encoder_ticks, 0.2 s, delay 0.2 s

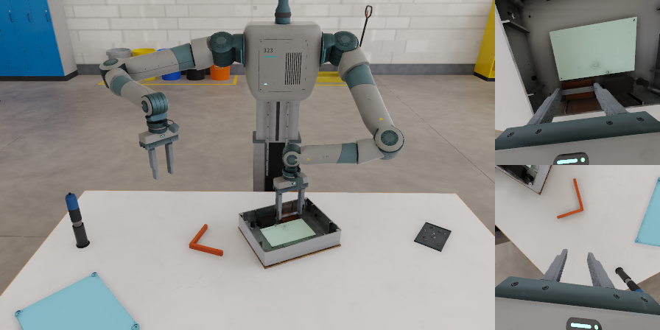R joints 45 77 -58 124 -105 85 -1, 432 -441 259, 0 0 -100, 71 -70 0, 50. L joints 49 21 -99 112 46 -85 119, 368 29 43, -1 1 -100, 40 -92 -1, 82. Torso joints 874. Base. Camera 1604 -110 896, -89 -2 -46, -2 100 -1
2560,2928,1389,3460,857,3015,2041,50,2609,2287,926,3321,2572,1083,3407,82,874,0,0,2048

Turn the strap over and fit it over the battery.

2560,2928,1389,3460,857,3015,2041,50,2604,2284,924,3313,2567,1088,3405,80,874,0,0,2048
